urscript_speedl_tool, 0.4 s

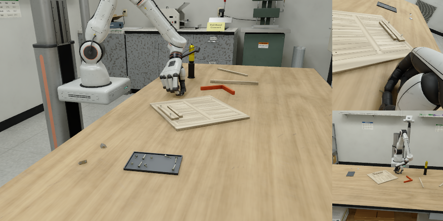R 70 409 1334, 22 96 -15, -45 -4 -89, 0, tips 25 55 154, 27 77 157, 9 62 98, -14 58 87, -31 57 79. Base. Camera 1167, 0 34 94, 100 1 0

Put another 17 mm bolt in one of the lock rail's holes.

speedl(in_tool([0.004, -0.002, -0.008, 0.00, 0.00, 0.00]), a=5)
rq_move(255)
set_thumb([0.000, 0.000, 0.000])
set_index([0.000, -0.003, -0.001])
set_middle([0.000, 0.000, 0.000])
set_ring([0.000, 0.000, -0.003])
set_little([0.000, 0.000, 0.000])
set_base([0.000, 0.000, 0.000])
